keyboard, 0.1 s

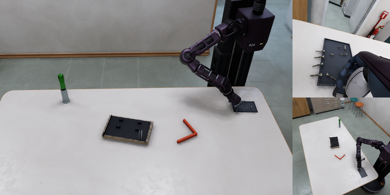R 561 1308 1426, 6 96 28, 88 9 -46, 2, tips 14 29 91, 15 50 91, 6 37 62, -9 34 55, -18 33 50. Base. Camera 1328, 0 66 75, 100 -1 0

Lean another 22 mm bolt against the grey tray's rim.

> d5 f3 w5
